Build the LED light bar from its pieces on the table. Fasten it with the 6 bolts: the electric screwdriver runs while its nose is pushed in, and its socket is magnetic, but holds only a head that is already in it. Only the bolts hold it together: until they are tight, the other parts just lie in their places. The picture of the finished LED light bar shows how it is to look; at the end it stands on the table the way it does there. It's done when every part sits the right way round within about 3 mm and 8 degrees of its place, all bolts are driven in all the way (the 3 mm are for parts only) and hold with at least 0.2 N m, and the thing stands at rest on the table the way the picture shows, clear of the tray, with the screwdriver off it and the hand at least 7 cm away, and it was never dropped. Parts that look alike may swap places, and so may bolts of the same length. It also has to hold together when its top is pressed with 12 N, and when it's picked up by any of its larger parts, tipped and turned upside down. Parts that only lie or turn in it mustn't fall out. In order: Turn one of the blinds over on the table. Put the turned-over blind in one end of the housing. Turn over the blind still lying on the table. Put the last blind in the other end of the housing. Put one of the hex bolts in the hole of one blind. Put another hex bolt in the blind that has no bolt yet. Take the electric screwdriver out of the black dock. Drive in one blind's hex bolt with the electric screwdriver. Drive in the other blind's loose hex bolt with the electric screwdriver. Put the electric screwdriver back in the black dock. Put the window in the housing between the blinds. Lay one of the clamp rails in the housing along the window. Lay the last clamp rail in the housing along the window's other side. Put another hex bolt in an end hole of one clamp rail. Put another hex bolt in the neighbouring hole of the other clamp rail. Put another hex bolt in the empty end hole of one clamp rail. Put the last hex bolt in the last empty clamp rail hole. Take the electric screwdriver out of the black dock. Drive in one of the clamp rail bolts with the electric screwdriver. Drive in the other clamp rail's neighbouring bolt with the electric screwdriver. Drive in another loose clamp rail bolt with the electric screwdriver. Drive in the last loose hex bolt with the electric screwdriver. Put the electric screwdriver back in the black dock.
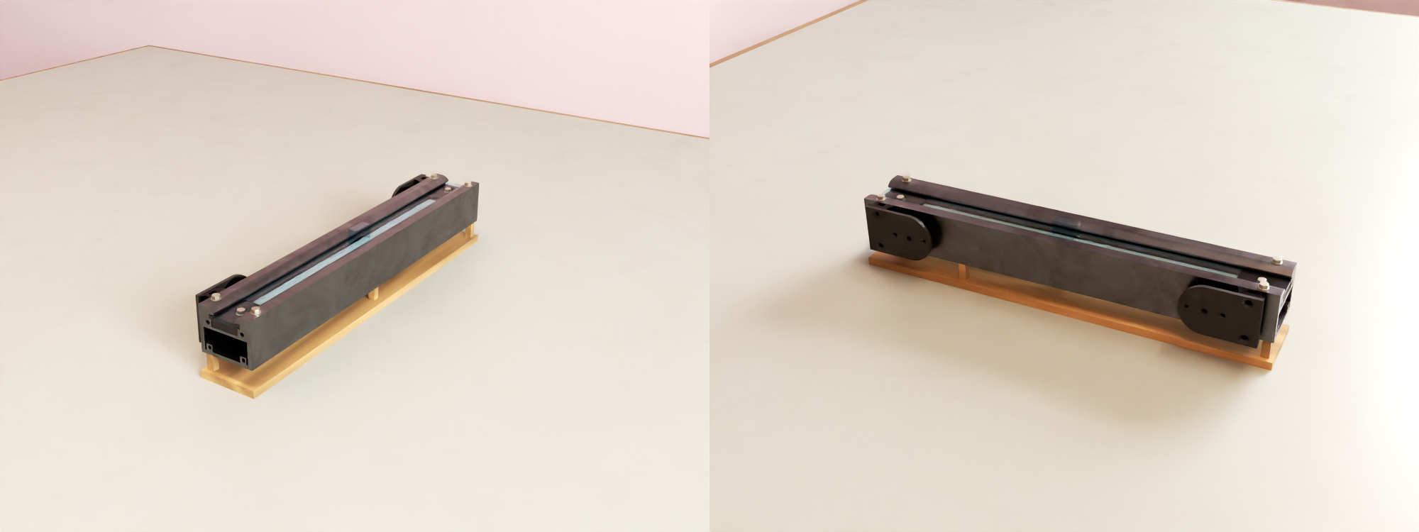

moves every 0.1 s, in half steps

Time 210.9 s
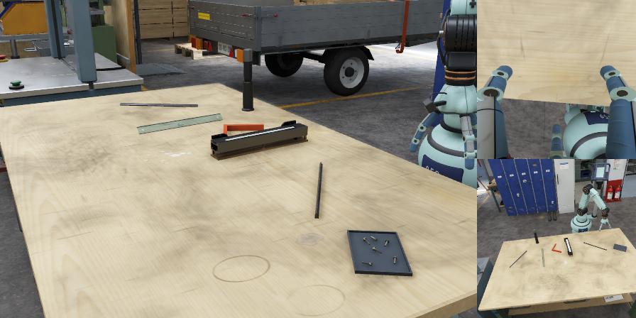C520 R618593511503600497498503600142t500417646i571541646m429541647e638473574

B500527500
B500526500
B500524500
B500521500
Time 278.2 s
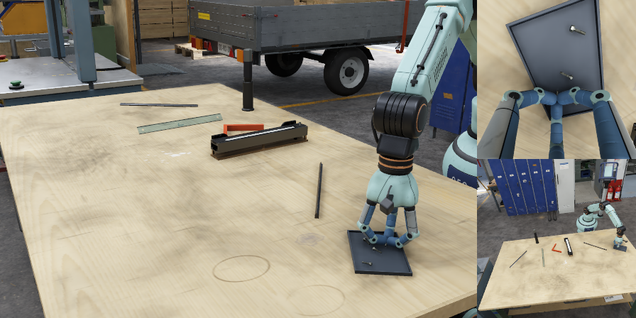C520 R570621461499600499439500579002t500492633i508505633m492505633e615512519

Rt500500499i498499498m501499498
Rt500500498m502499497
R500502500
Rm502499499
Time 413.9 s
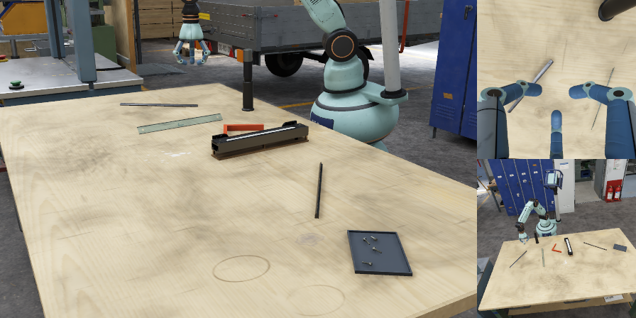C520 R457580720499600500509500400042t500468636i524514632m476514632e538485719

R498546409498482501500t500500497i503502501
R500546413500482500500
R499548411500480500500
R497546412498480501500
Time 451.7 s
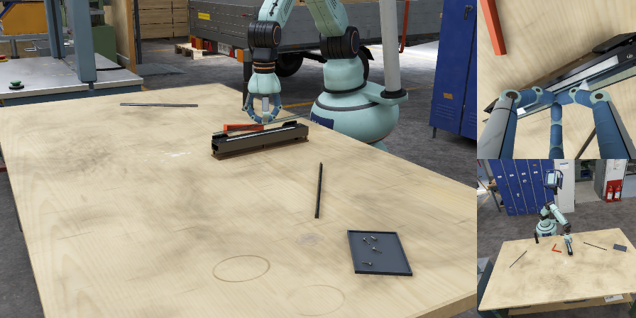C520 R518602605500600499589500454006t500489633i508505633m489506633e552496672

hold
hold
hold
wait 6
Ri499500499
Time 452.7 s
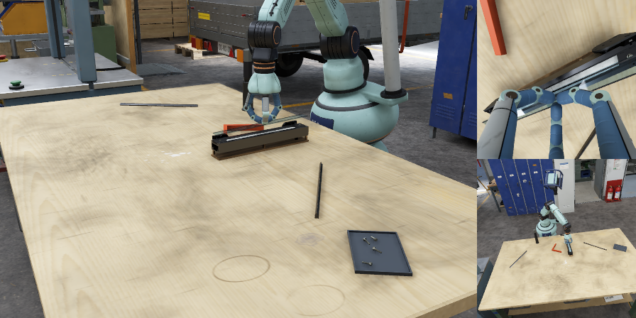C520 R518602605500600499589500454006t500489633i508504633m489506633e552496672

R500502500498500501500
R497508499497498503500
R497510499497496503500
R497510499497496503500
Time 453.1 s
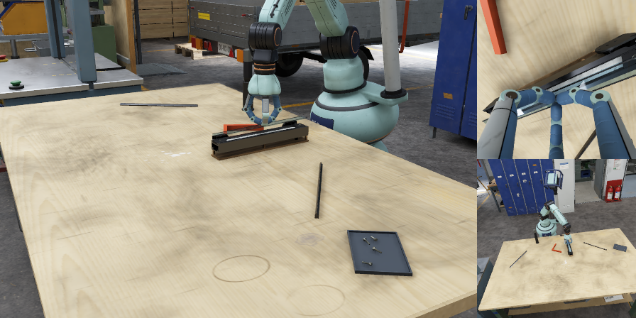C520 R518604605498600498589500455006t500489633i508505632m489506633e552496672

R499508498
R502508499
R502510499
R502510499
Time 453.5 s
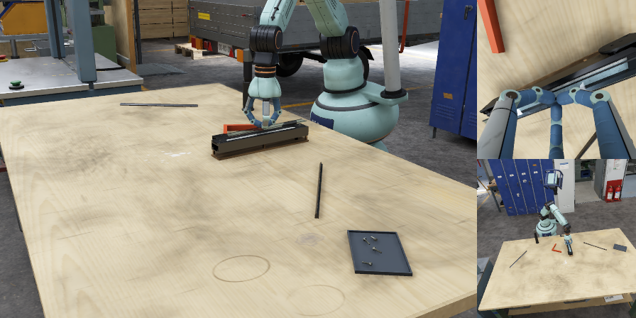C520 R518606605498600497590501456006t500489633i508505632m489506633e552496671

R500510500
R500508500
R500506500
R500506500
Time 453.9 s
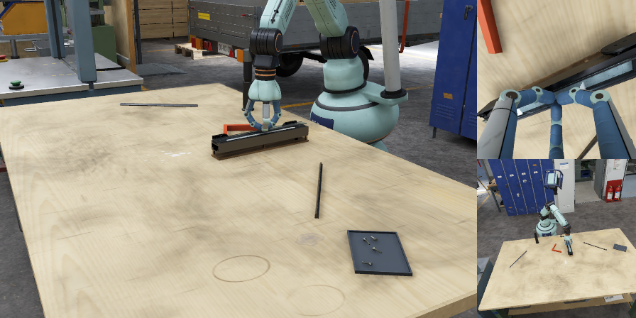C520 R518608605497600497590501456006t500489633i508505632m489506633e552497671

R500506500
R500504500
R502504499
R502506499
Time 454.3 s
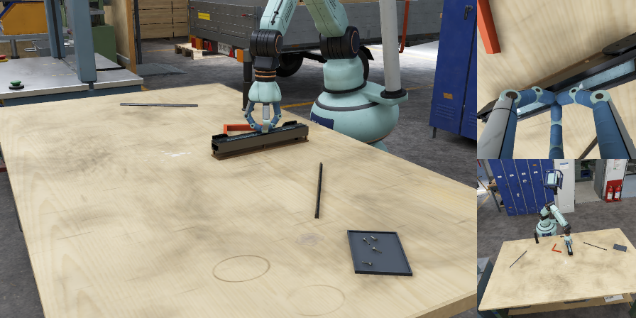C520 R518609605497600497590501456006t500488633i508505632m489506632e552497670

R500500500
Rt500504498i500499500
hold
hold
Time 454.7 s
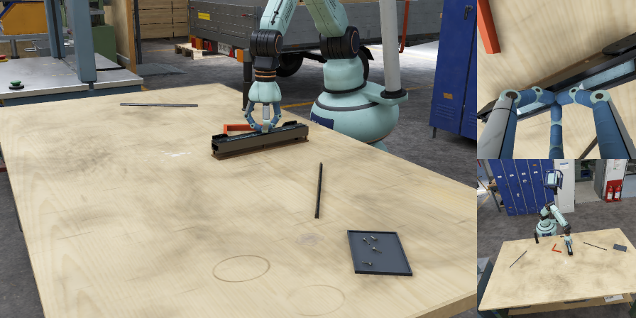C520 R518609605497600497590501456006t500488633i508505632m489506632e552497670

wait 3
R502500499
hold
hold
Rt500504497
R500502500
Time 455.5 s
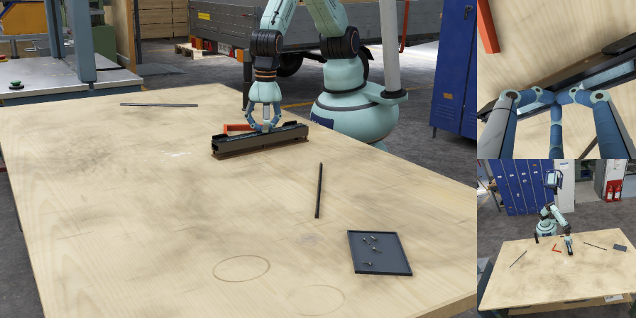C520 R518609605497600497590501456006t500488633i508505632m489506632e552497670

R501502502
Rm504496497
R498502501
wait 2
R499502498
hold
R501500497
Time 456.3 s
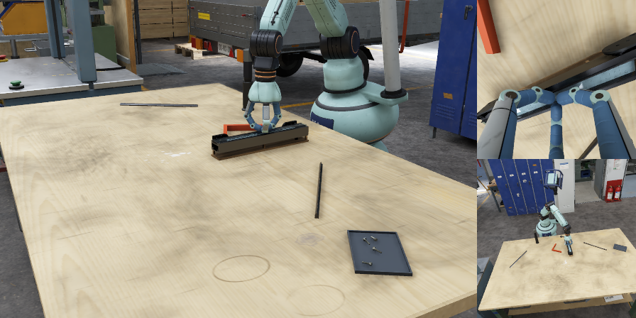C520 R518609605497600497590501456006t500489633i508504632m489506632e552498670

R503500497
hold
R502502499
R503502501
R502500504
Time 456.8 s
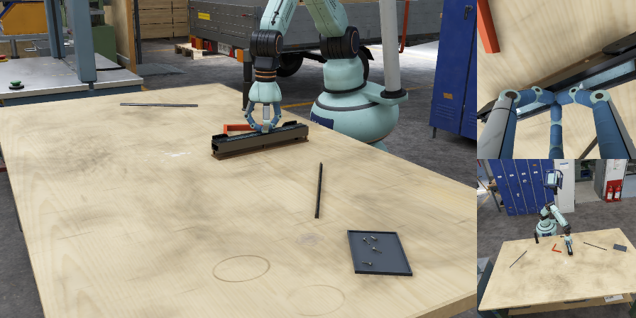C520 R518609605497600497590501456007t500488633i508504632m489506632e552497670

hold
R499502503
R498502501
R497502499i499500500
hold
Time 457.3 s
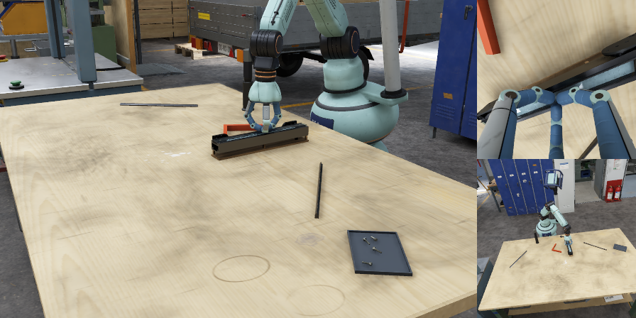C520 R518609605497600497590501456006t500488633i508504632m489506632e552497670

R497502497
R498500496
R501500497
hold
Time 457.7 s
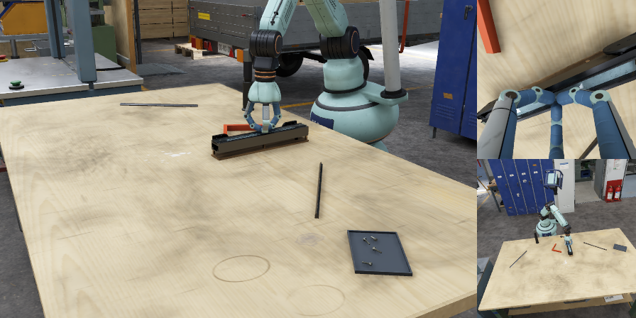C520 R518609605497600497590501456006t500489633i508505633m489507632e552498670

R502502499
R503502501
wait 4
Rt500506497i497498498m507494495
R500500500t500511493i489494491m513490489
Ri489493491
Rt500504498i497498498m505496497
Rt500498500i502501501m499500500
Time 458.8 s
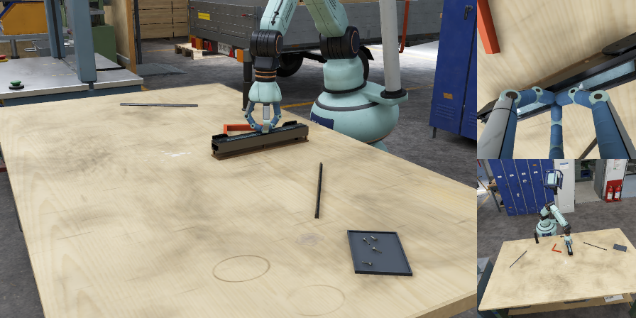C520 R518609605497600497590501456006t500489633i507504632m489507633e552497670

Rt500496500i504502501m497502500
Rt500494500i506503500m495503500
Rt500490500i512507500m490506500
Ri509505500m494503500
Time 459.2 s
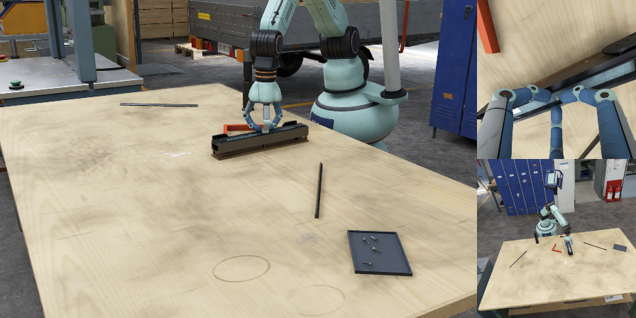C520 R518609605497600497590501456023t500480633i515509632m482510632e552498670

Rt500495500m497502500
Rt500499500
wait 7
R500498500
R500494500
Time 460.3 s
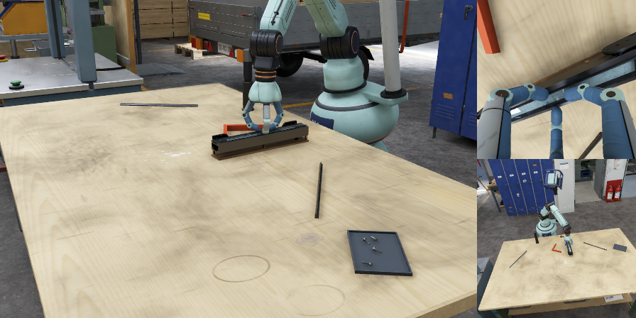C520 R518609605498600497590501456028t500478633i519511633m481511632e552497670

R500488500
R500482500
R500480500
R500480500
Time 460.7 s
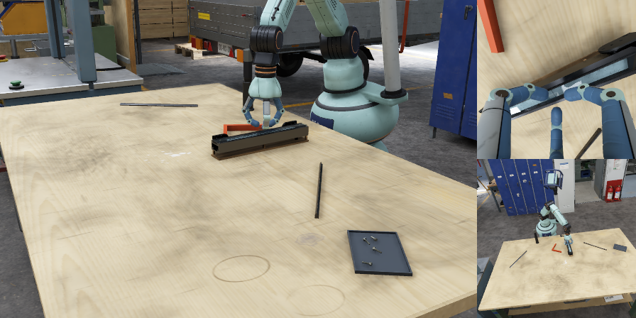C520 R518605605497600497590501456028t500478633i519511633m481511632e552496671

R500482500
R500488500
R500494500
hold
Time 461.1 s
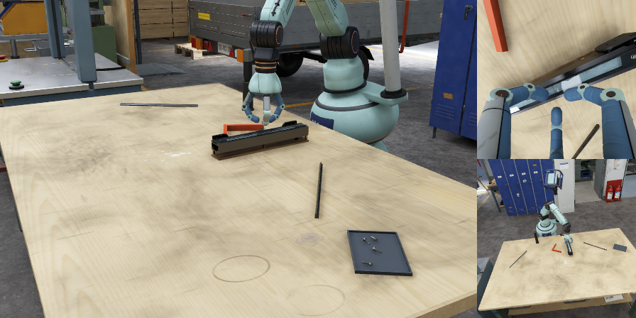C520 R518602605497600497590501456028t500478633i519511633m481511632e553495672

hold
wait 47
Rt500497500i503502500m497501500
R495498509500508500500t500489502i514508506m487507506
R489496520500520500500t500483510i522513514m479512514
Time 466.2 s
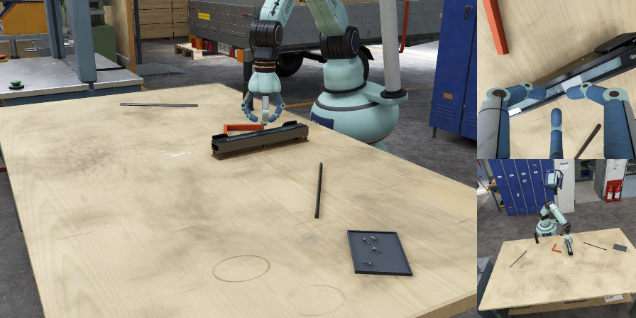C520 R517602606497600497588501452043t500471634i526515636m474515636e553495673

R482494534500534500500t500479513
R477490547500544500500m489507507
R472488560499550498500i504502502
R467488571499552498500
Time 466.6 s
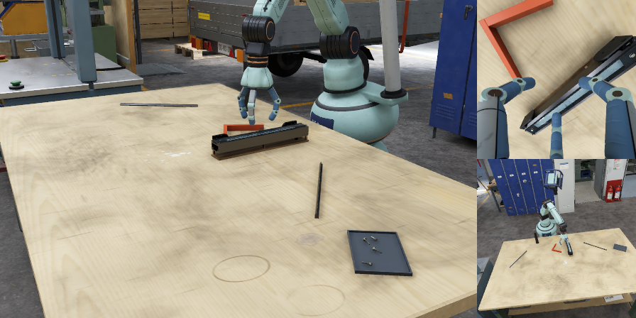C520 R512600617497600497567500426078t500454647i541524647m459524646e552491679

R465488580499550498500
R462484588499552498500t500498500
R460486594502552499500
R457492593502550499500t500499500
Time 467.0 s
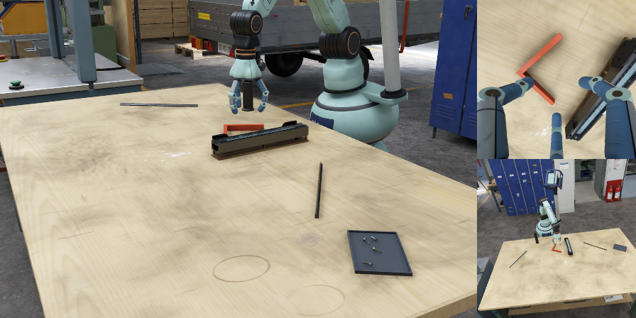C520 R503597637498600498533499406080t500452647i542524647m459524646e552485689

R454496596501550497500
R452496597501550497500
R452496597502550499500
R452498595502550499500
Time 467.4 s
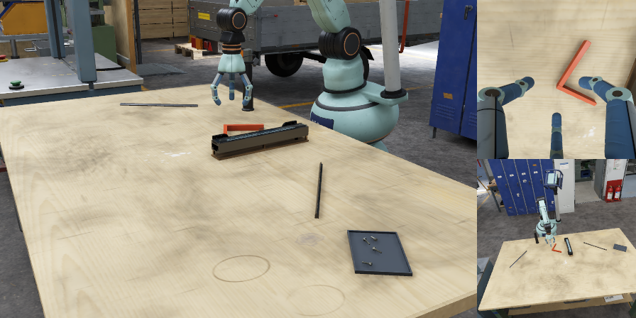C520 R493597657498600498496498400080t500452646i542524647m459524646e550482698

R453498594500550500500
R454498596500552500500
R457500597502552499500
R460504594502550499500
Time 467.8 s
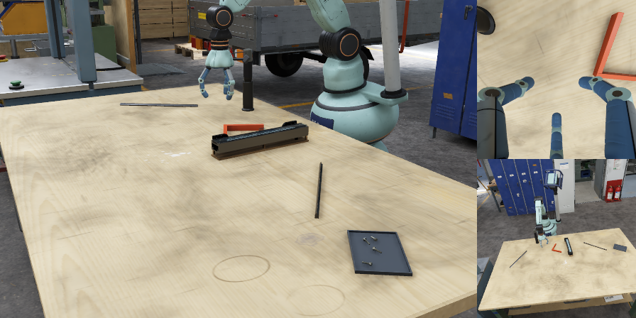C520 R483596678499600498458498409080t500452646i542524647m459524646e548481705

R458510594502550499500
R456516600502550499500
R454518596502550499500
R454520590503552501500
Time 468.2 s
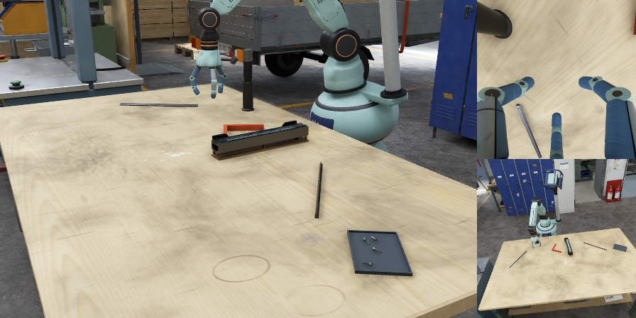C520 R474599697499600498430498429080t500452646i542524647m459524646e542484710

R455524587503550501500
R455530587502550499500
R461534580500552500500
R466536572501552502500
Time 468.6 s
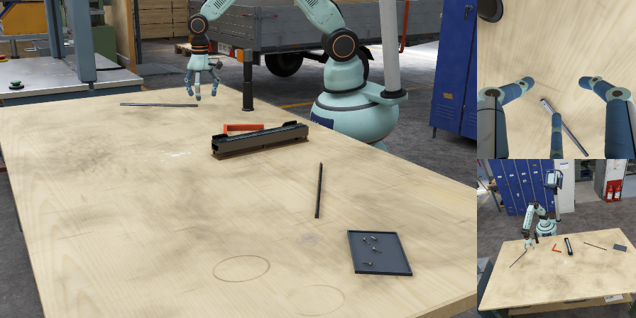C520 R464607717500600499406499466080t500452646i542524647m459524646e533489716

R473536558503550501500
R480536544502548499500
R487530530500542500500
R493522520501532502500
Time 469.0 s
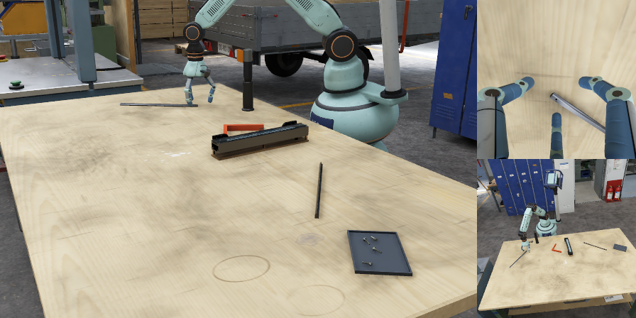C520 R459614726500600499400500499080t500452646i542524647m459524646e526495720

R498510510501516502500
R500504504
hold
hold
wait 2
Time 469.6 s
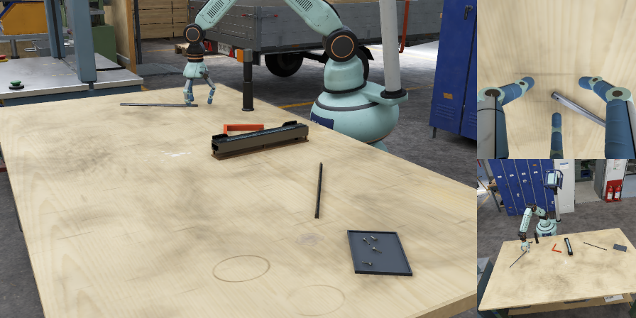C520 R459614727499600499400499503080t500452646i542524647m459524646e526496721

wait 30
Rt500502500i498499500m502499500
R497500499500492500500t500510494i490494491m510494491
R494500501500480500500t500512490i490494490m510494490
R489500500500464500500t500512489i488493487m511493488
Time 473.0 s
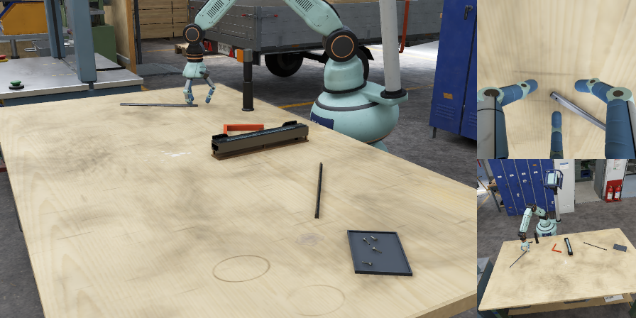C520 R459614727499600499400499496060t500461641i533519640m468519640e525496721

R485500500500448500500t500511491i490494492m510494493
R480498500500442500500t500508495i490494496m510494496
R477496501500440500500t500505498i492496499m508495499
R475496502500440500500t500503500
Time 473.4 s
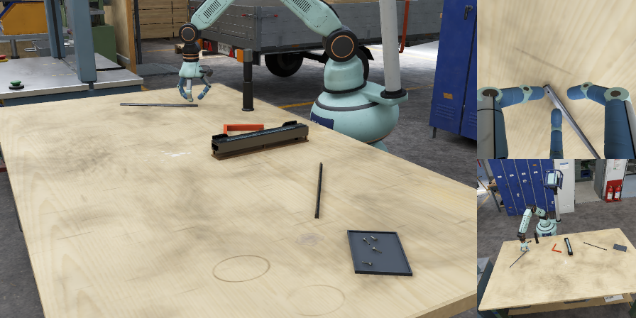C520 R455614727499600500410499456036t500472633i522512633m479512633e523498721

R472496501500438500500t500503500
R468494501501438502500t500503500
R468496501501440502500t500502498i494496497m506497497
R464494502500440500500t500505496i489493493m511494493
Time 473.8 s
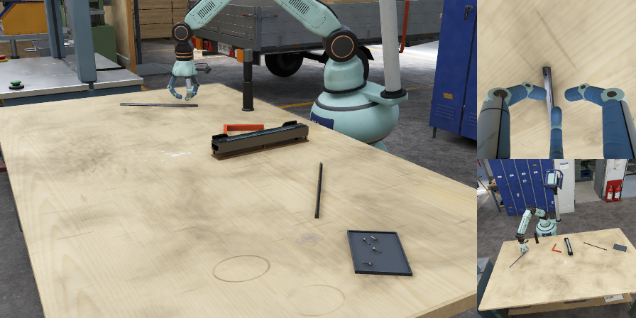C520 R448613727499600500440499420029t500475632i518511632m482510632e520502722

R460494504500440500500t500505496i489494493
R458494503500438500500t500502502i504503503m495503503
R459494500500438500500m492505505
R461496500501440502500i509505505
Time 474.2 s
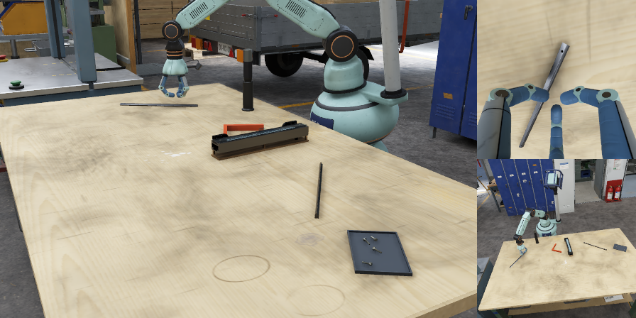C520 R439611728500600500482500402022t500479632i515509631m484509631e515508722

R465500500501440502500
R471502499500440500500
R473502498500438500500
R478506499500440500500
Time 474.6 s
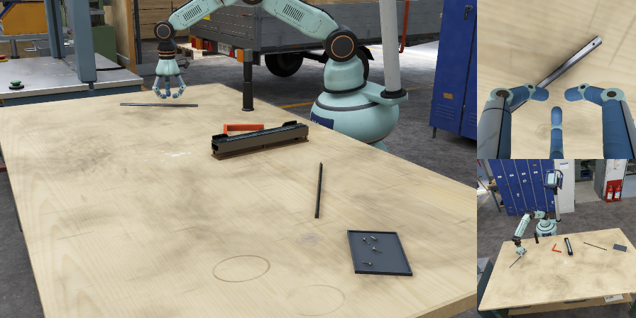C520 R432612728500600500528500404028t500478633i519511633m482511632e512514723

R480508500498438501500
R483510501498438501500
R487510501501440502500
R492508501501450502500
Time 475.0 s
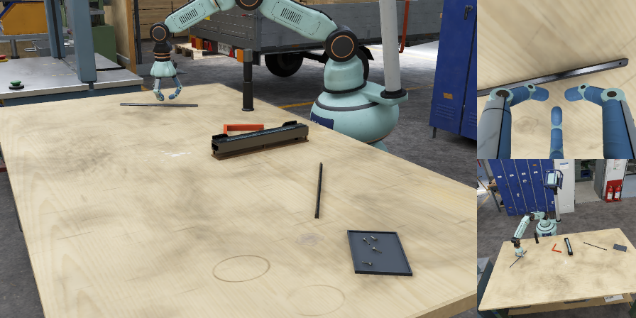C520 R429614728499600500568500427028t500478633i519511633m482511632e509518723

R494506501500464500500
R496504500500480500500
hold
R500500500
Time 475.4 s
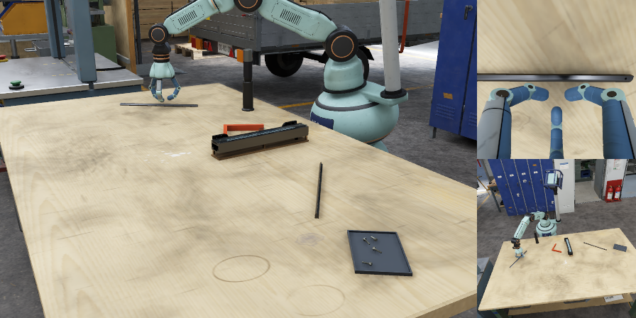C520 R428614728499600500580501440028t500478633i519511633m482511632e509520723

R500500500500500500500
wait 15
Rt500499499m499500500
R500502504t500497499i503501500m497502500
R500506511t500497500
R501510517i502501500
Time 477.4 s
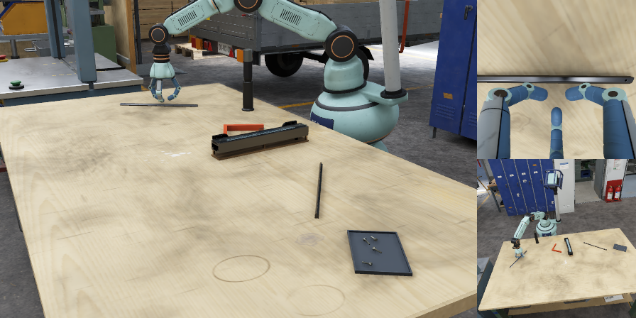C520 R428615729499600500580501440032t500476632i521512633m479512632e508520724

R505514522
R505516522
R504518520
R504516514
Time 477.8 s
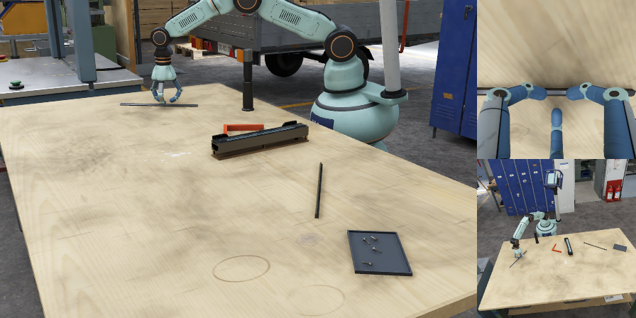C520 R429618733499600500580501440034t500475633i522512633m479513632e508521726

hold
R500500500500502500500
hold
R500500500
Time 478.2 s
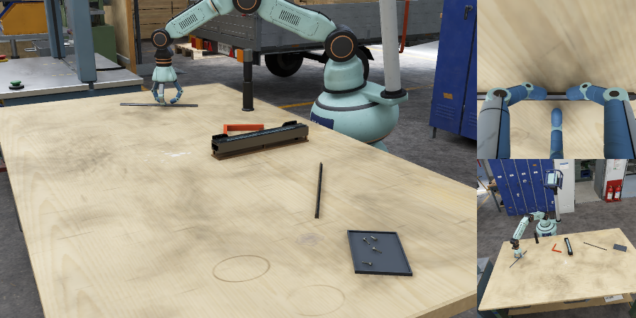C520 R429619734499600500580501439034t500475633i522512633m479513632e508521726

R500502500
R500506500
R498510501
R498510501
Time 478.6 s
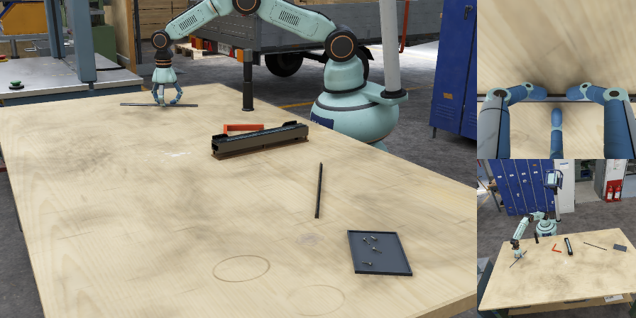C520 R428621734499600500580501439034t500475633i522512633m479513632e507522726

R498508501
R501506502
R501506502
R500506500
R500500500
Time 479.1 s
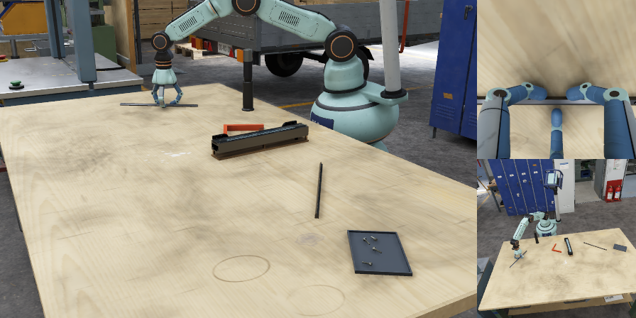C520 R428622734499600500580501439034t500475633i521512632m479513632e507523727

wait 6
Ri501500501
R500498500
R501496502
hold
hold
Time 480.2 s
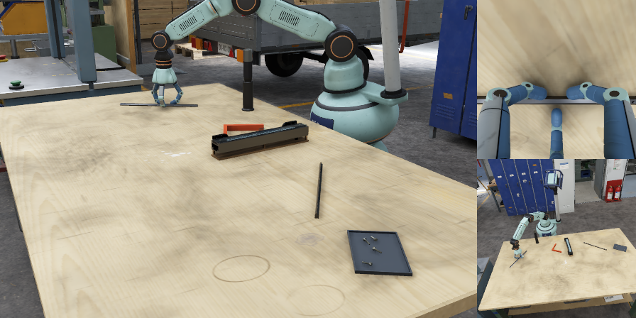C520 R429621735499600500580501439034t500475633i522512633m479513632e507522727

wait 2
Rt500504500i496498500m502498501
Rt500512500i489494500m510494501
Rt500512500i489494499m510494500
Rt500505500i495497499m505497499
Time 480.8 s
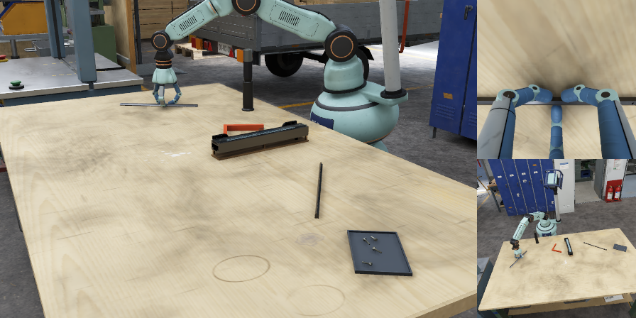C520 R428621735499600500580501439016t500485634i513507633m485509634e507522727

Rt500499498i498499497m502498497
Rt500499497i498500497m503498496
Rt500502498i496498498m505497498
Rm505497498
